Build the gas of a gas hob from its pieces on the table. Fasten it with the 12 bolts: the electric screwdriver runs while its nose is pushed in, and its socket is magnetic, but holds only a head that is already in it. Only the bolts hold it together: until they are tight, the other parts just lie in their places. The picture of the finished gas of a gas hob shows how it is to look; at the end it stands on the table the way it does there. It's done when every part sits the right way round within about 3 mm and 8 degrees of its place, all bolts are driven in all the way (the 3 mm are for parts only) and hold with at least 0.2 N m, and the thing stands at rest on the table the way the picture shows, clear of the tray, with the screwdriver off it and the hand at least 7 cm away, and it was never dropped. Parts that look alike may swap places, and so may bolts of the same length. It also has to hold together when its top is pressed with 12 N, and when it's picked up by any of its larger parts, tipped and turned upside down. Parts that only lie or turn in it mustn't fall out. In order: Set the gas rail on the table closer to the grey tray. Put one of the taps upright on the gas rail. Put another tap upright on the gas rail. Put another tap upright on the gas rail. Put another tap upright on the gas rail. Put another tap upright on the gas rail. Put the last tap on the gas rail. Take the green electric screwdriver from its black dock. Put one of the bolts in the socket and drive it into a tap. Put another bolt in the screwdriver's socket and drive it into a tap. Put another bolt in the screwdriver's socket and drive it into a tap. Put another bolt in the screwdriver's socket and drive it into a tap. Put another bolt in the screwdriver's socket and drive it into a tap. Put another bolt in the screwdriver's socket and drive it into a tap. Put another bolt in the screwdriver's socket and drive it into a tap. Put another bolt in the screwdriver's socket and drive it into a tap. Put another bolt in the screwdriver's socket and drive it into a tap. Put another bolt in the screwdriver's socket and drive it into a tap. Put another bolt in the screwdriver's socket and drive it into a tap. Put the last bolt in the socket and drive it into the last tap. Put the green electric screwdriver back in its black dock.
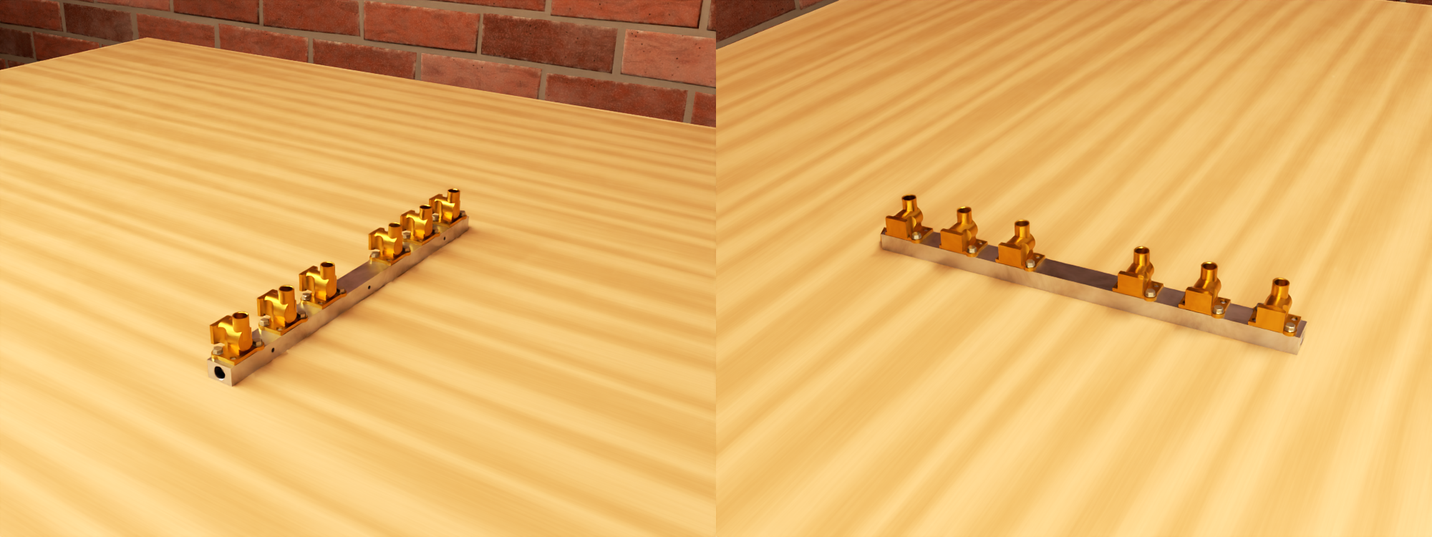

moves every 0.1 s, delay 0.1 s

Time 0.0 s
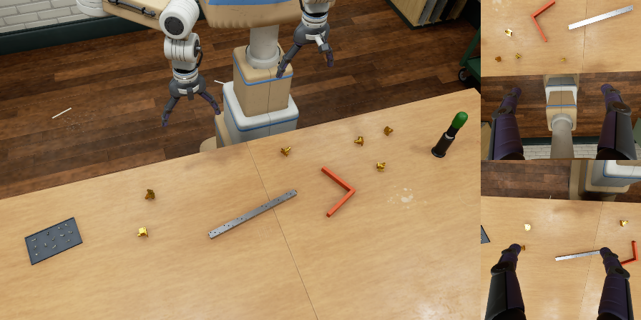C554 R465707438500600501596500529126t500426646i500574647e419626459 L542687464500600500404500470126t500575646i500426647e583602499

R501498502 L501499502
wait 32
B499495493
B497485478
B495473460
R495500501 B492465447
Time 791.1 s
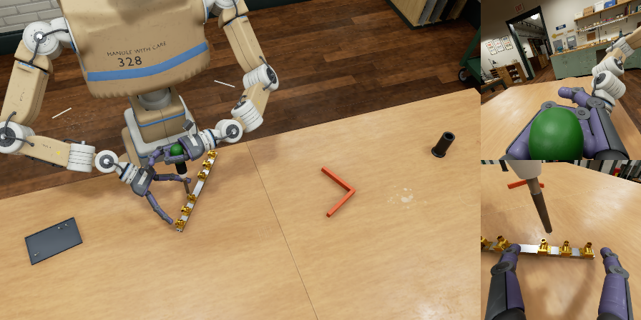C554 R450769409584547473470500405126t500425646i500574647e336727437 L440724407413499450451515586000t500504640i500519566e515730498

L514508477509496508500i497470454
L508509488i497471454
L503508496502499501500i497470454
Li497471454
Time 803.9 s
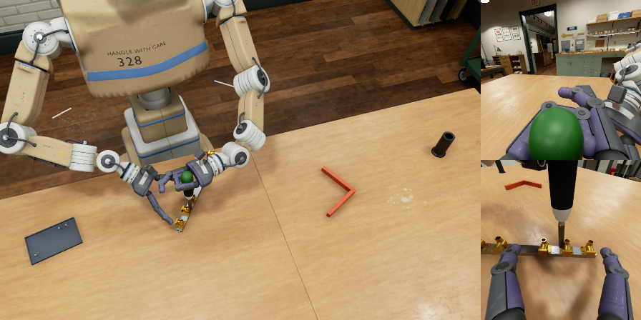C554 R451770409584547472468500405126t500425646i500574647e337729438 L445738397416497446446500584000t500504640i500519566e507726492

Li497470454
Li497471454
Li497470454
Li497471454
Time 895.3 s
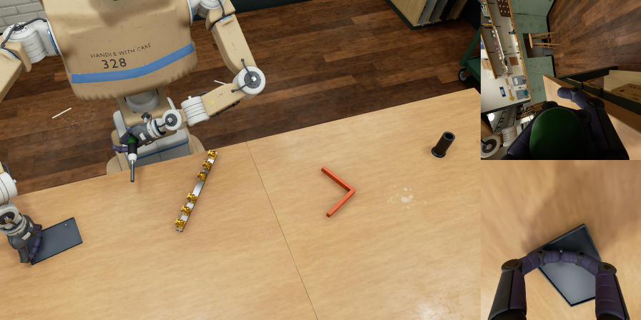C554 R348783376500600500506500600000t500492628i500506628e329688421 L395765456410542487542591506000t500502639i500518563e505729495

Li497471458
R500499503t500505498i500491495 Li497471458
R500495503t500507497i500489494 Li497471458
R500491502 Li497471458
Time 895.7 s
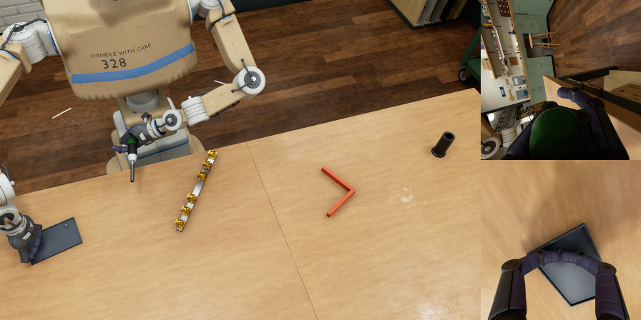C554 R348783376500600500506500600000t500492628i500506629e328691421 L395765456410542487542591506000t500502639i500518563e505729495

R500489502i500488493 Li497471458
R506487504500503500500t500507496i500488492 Li497471458
R514485508500508500500 Li497471458
R526484512500514500500e509491498 Li497471458
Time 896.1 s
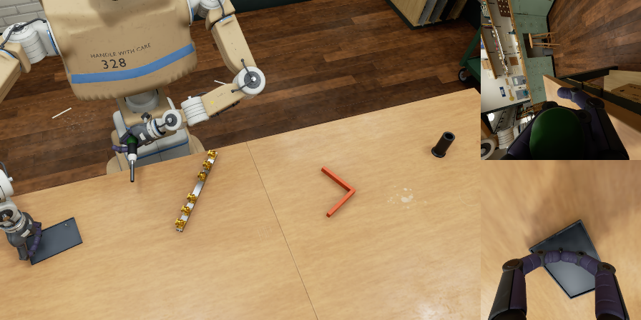C554 R350779376500600500510500600000t500493629i500506629e328689421 L395765456410542487542591506000t500502639i500518563e505729495

R538484516500520501500 Li497471458
R545485520500524501500e523487496 Li497471458
R548486521500526500500e525486497 Li497471458
R548485521500528499500e529486498 Li497471458e500500498
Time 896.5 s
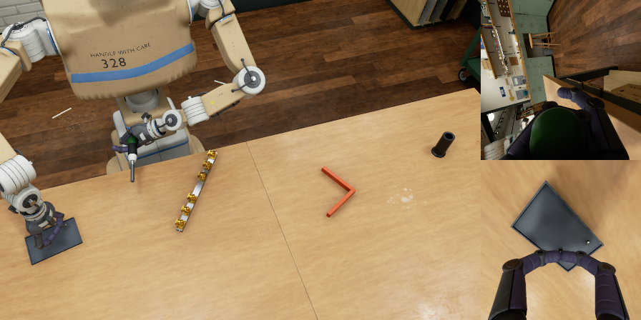C554 R365773382499600499538501593000t500493629i500506629e332685420 L395765456410542487542591506000t500502639i500518563e505729495

R547485520501528500500e532489499 Li497471458
R549484519501528499500e536489500 Li497471458e499495499
R548488521501528500500e538493501 Li497471458
R550485520500527499500e540490504 Li497471458
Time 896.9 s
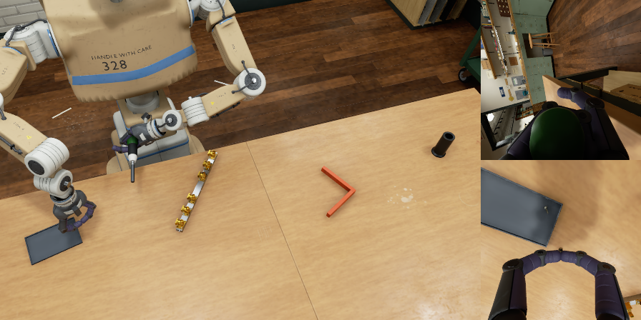C554 R385767390500600500570500571000t500493629i500506629e343679420 L395765456410542487542591506000t500502639i500518563e505730494

R549488521500528500500e542492507 Li497471458
R547487519500527500500 Li497471458
R547486519500527500500i500488491e543493512 Li497471458
R542485519500524499500 Li497471458
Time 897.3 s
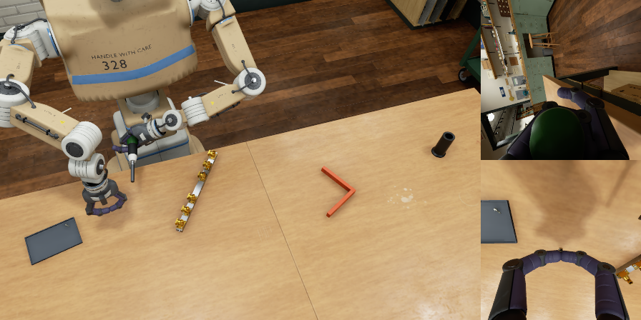C554 R406763397499600500592500539000t500493629i500506629e359676422 L395765456410542487542591506000t500502639i500518563e505730494

R534489520500520499500e532493512 Li497471458
R523494517500514500500 Li497471458
R512495512500507500500 Li497471458
R503498507500503499500 L500500498i497471458
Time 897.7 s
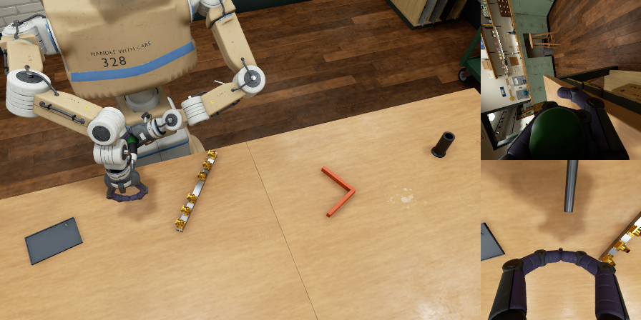C554 R419759404499600500599501515000t500493629i500506629e372672426 L395765456410542487542591506000t500502639i500518563e504728495

R500498503500501499500t500506496 L500498493i497471458
L501498488i497471458
Ri500487491 L503498482i497471458
L503499481i497471458
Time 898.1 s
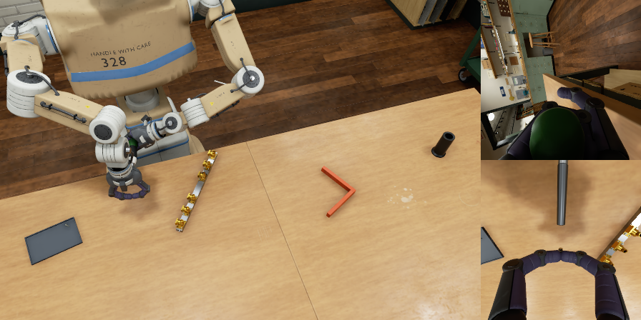C554 R419759405500600501599500513000t500493629i500506629e372672426 L395765453410542487542591506000t500502639i500518563e504728494

L502499485i497471458
L501498492i497471458
Li497471458
Li497471458
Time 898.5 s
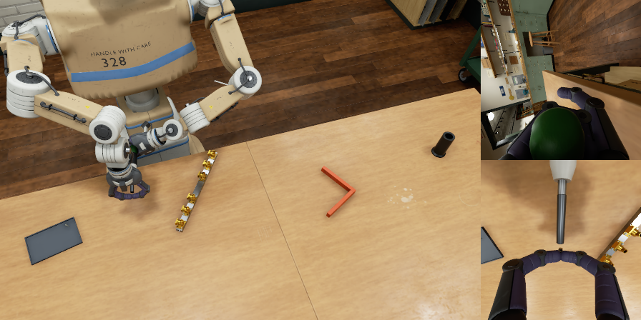C554 R419759405500600501599500514000t500493629i500506629e372672426 L396765447410542488542591506000t500502639i500518563e501726491

Rt500506497 L500499501i497471458
Li497471458
Li497471458
Li497471458
Li497471458
Ri500487490 Li497471458
Li497471458
Li497471458
Li497471458
Li497471458
Li497471458
Li497471458
Li497471458
Li497471458
Li497471458
Li497471458
Li497471458
Li497471458
Li497471458
Li497471458
Rt500508495i500485487 Li497471458
Ri500484487 L501497500i497471458
L501497498i497471458
L501497496i497471458
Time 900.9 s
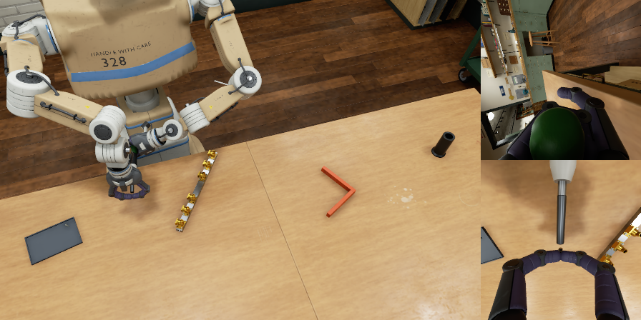C554 R419759405500600501599500514000t500493629i500506630e372672426 L396765447410542487542591506000t500502639i500518563e501726491

L501498496i497471458
L501498496i497471458
L501498496i497471458
L501498495i497471458
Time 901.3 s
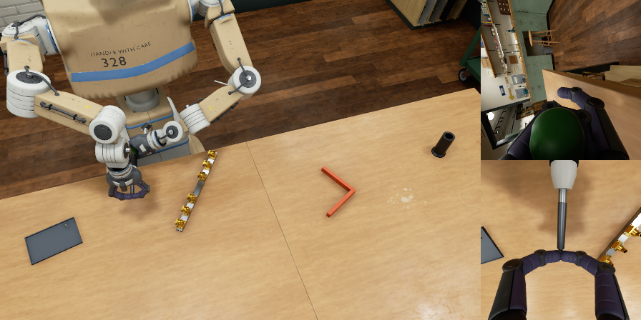C554 R419759405500600501599500514000t500493629i500506630e372672426 L396765445410542487542591506000t500502639i500518563e501725491

L501498494i497471458
L502498494i497471458
L502498495i497471458
Li497471458
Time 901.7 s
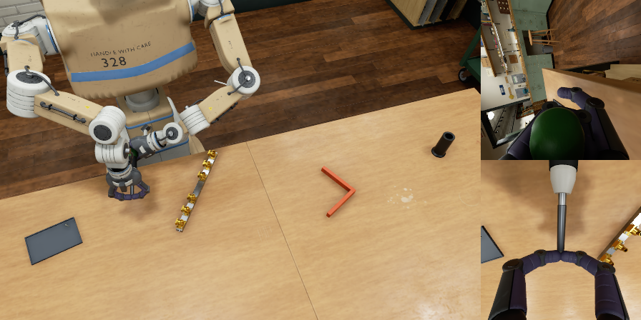C554 R419759404500600500599500513000t500493629i500506630e372672426 L396765443410542487542591506000t500502639i500518563e500725490

Li497471458
Ri500484486 Li497471458
L500498500i497471458
Rt500508496 L500498502i497471458
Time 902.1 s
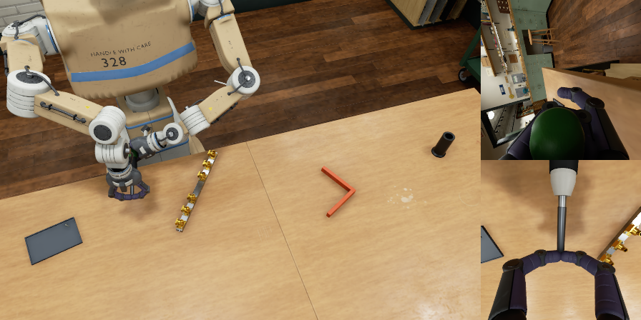C554 R419759404500600500599500514000t500493629i500506630e372672426 L397765443410542486542591506000t500502639i500518563e500725490

Ri500484487 L500497503i497471458
L501497503i497471458
L500498502i497471458
Li497471458
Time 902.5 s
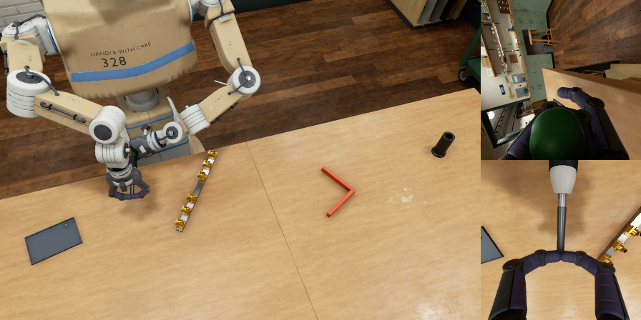C554 R419759405500600501599500514000t500493629i500506629e372672426 L396765444410542487542591506000t500502639i500518563e500725490

L500498501i497471458
Li497471458
Li497471458
Li497471458
Li497471458
Li497471458
Li497471458
Ri500484486 Li497471458
Li497471458
Li497471458
Li497471458
Li497471458
Li497471458
Li497471458
Li497471458
Li497471458
Li497471458
Li497471458
Li497471458
Li497471458
Li497471458
Li497471458
Li497471458
Li497471458
Li497471458
Li497471458
Li497471458
Ri500483486 Li497471458
Li497471458
Li497471458
Li497471458
Li497471458
Rt500504498i500490493 Li497471458
Rt500501500i500499500 Li497471458
Rt500498500i500502500 Li497471458
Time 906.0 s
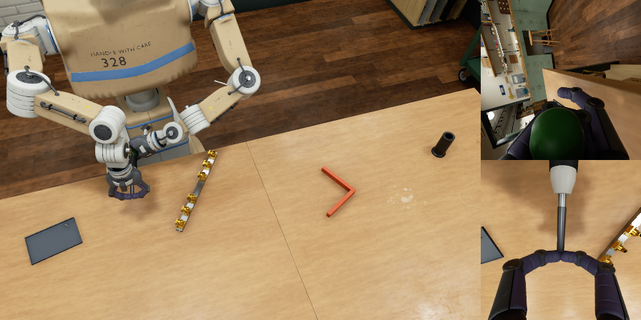C554 R419759405500600501599500514000t500493629i500506629e372672426 L396765444410542487542591506000t500502639i500518563e500725490

Rt500496500i500504500 Li497471458
Rt500490501i500511500 Li497471458
Rt500486502i500512501 Li497471458
Rt500489501 Li497471458
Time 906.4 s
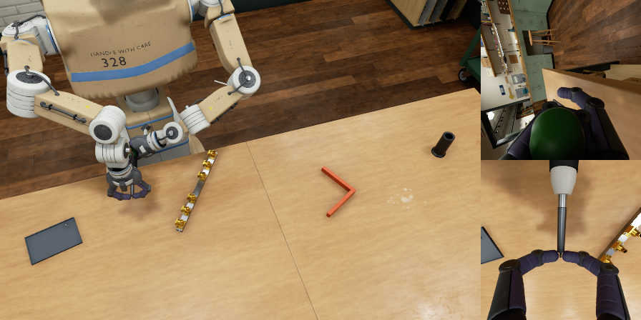C554 R419759405500600501599500514009t500486630i500512630e372672426 L396765444410542487542591506000t500502639i500518563e500725490

Rt500496500 Li497471458
Li497471458
Li497471458
Rt500501500 Li497471458
Li497471458
R500499500500501499500 L501497504i497471458
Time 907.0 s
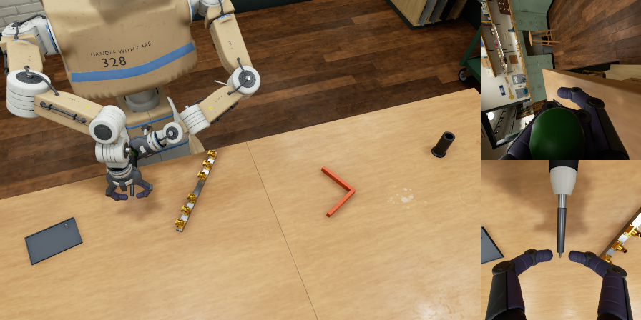C554 R419759405500600501599500514022t500480630i500519631e372672426 L396765444410542487542591506000t500502639i500518563e500725490

R501499496500504497500 L503494508501498500500i497471458
R504500493500510493500 L508487513505494502500i497471458
R509501493500520486500 L515477517510489506500i497471458
R513503495502528480500t500489501i500511500 L523468516515485509500i497471458
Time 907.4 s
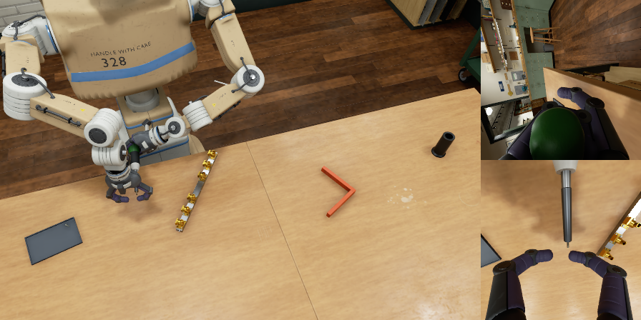C554 R421759402507600500600493504022t500480630i500519631e370673425 L399762447410541484539591513000t500502639i500518563e503726492

R515504497504534474500t500485505i500523513 L529461510519481511500i497471458
R515504498507537472500t500475514i500532516 L532458503520480513500i497471458
R515504499510538471500t500469514i500538513 L533458495521480515500i497471458
R517504500513537471500t500462510i500532506e457539499 L532460486520481516500i497471458e521494517
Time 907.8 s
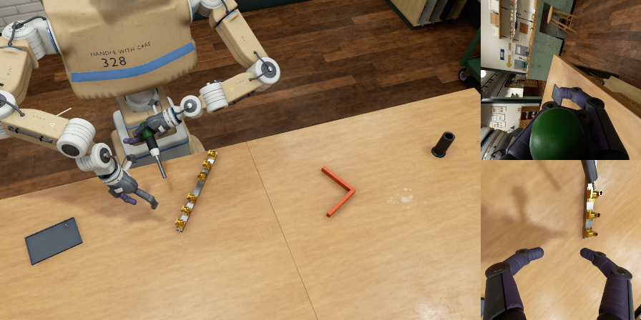C554 R428761401540592495582462457067t500461640i500544644e351683420 L411746449410532470517588545000t500502639i500518563e516728504

R518505500516536471500t500471504 L530464477519483517500i497471458
R518505500519535472500t500483500i500513500 L528467470518484517500i497471458
R518505500522535472500t500494499 L527471463518484518500i497471458
R519505500523533473500 L523476460516486517500i497471458
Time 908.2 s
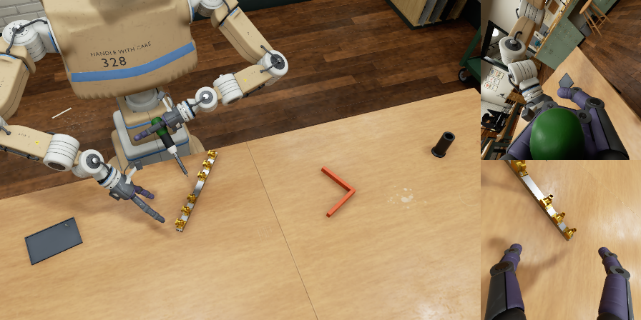C554 R436763400567573486531455416126t500427647i500573647e337700421 L423732438413522455483571568000t500502639i500518563e523726509

R520506500525532474500e493541515 L522480456515487517500i497471458
R519507500525528476500 L520484454514488516500i497471458
R516510501522523479500 L520487451513489516500i497471458
R511511501516516485500 L518492451512490516500i497471458e484499481
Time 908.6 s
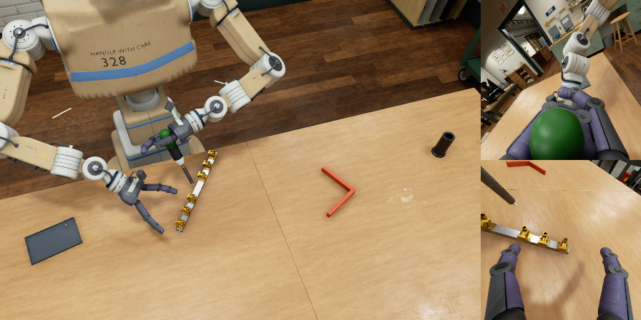C554 R444766399581553476480486403126t500425646i500574647e333716427 L432725419418512444455547576000t500502639i500518563e520726506

R507509501508509491500 L516495450512490516500i497471458
R504506502503504496500 L516498450512490516500i497471458
R501502502 L516500450511491516500i497471458
L514504457510492514500i497471458
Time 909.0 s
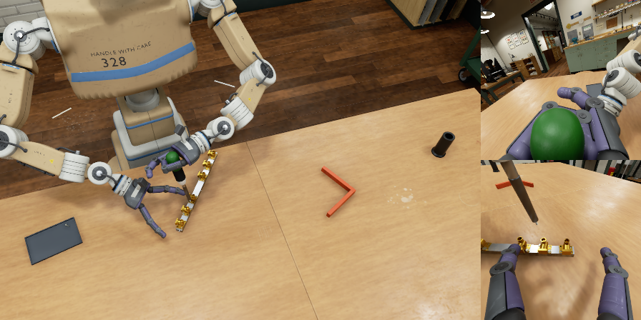C554 R447770399584547472468500405126t500425646i500574647e334724431 L439724397424504435437521575000t500502639i500518563e512725498

L510508466508494511500i497471458
L507510477505495507500i497471458
L504510488503497503500i497471458
L501506497i497471458
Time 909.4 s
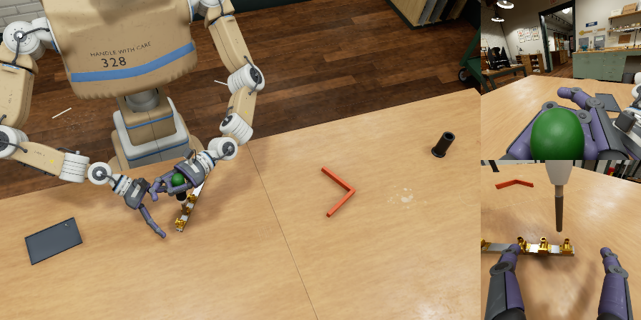C554 R447770399584547472468500405126t500425646i500574647e334725431 L444728384428499430430503572000t500502639i500518563e502723490

Li497471458
Li497471458
L500498502501499500500i497471458
Li497471458
